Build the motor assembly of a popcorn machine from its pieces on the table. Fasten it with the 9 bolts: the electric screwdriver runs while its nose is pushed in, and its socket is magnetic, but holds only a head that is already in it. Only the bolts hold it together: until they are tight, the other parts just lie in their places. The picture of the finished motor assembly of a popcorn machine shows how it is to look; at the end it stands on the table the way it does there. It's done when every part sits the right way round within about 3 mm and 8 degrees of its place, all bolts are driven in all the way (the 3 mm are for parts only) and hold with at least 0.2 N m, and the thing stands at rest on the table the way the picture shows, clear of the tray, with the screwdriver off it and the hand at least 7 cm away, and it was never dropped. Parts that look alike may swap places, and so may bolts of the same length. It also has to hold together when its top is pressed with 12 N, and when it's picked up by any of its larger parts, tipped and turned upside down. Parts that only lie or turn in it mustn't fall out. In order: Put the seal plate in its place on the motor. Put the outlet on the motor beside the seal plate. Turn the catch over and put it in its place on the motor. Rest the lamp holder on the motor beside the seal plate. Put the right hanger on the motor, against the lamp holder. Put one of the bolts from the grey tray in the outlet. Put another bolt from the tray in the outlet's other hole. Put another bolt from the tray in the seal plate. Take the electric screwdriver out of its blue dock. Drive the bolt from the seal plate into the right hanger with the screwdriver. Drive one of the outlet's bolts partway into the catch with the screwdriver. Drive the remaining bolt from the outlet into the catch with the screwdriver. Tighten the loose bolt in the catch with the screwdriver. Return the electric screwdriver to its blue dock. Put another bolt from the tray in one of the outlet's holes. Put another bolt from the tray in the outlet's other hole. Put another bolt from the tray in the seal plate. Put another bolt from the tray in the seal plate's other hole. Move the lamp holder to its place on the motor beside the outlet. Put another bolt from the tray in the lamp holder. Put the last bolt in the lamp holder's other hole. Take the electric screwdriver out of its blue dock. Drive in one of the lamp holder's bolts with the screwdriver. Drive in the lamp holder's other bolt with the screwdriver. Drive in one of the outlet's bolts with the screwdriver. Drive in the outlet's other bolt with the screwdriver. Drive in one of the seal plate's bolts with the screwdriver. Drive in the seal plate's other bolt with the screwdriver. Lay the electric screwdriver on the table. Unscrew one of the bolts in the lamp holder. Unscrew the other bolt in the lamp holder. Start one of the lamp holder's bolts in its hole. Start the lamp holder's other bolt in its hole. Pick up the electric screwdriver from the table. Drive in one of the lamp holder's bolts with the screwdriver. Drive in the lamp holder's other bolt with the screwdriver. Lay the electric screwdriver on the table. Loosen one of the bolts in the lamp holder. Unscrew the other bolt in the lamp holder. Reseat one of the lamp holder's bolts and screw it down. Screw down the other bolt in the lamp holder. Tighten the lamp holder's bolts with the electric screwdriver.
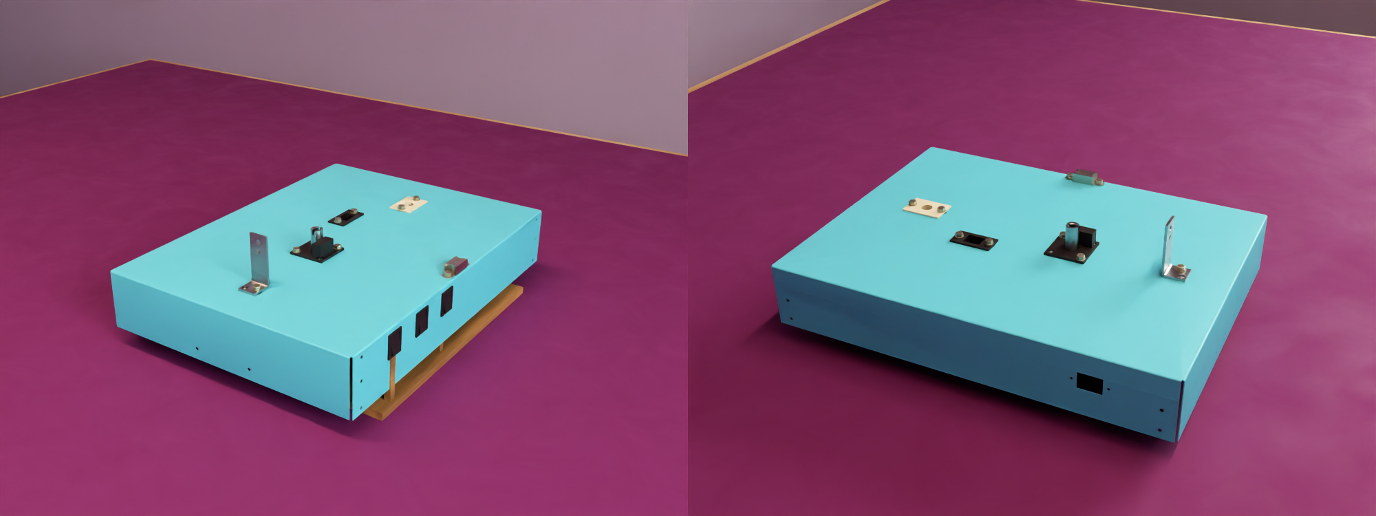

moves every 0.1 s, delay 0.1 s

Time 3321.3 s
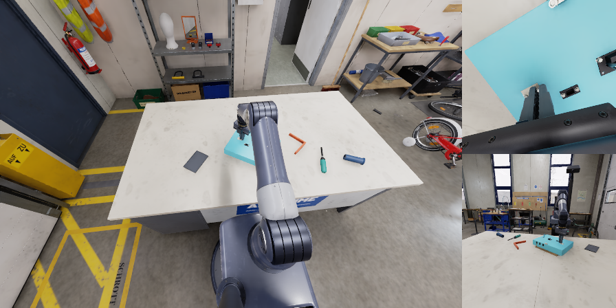C554 R513694423500600499569499428005e521588354 E494554

R501501498500550500500
R501501498500550500500
R501501498499550500500
R501501498499549500500
R501501498500550500500
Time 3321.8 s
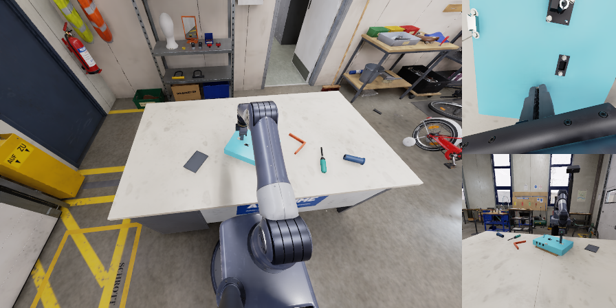C554 R513694423500600499481499402005e521588354 E494554

R501501498500550500500
R501501498499549500500
R501501498499549500500
R501501497499550500500
R500501497500550500500
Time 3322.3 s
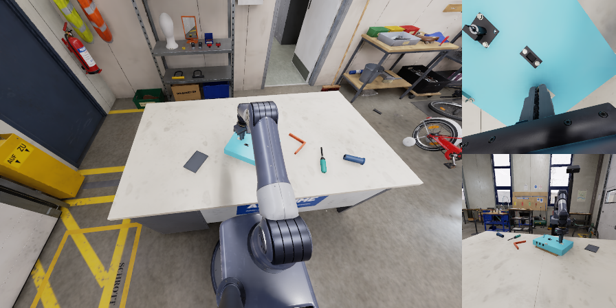C554 R513694423499600499414499450005e521588354 E494554

R500501497500549500500
R500501497499549500500
R500501497499550501500
R499501497499550501500
R499501498499549500500
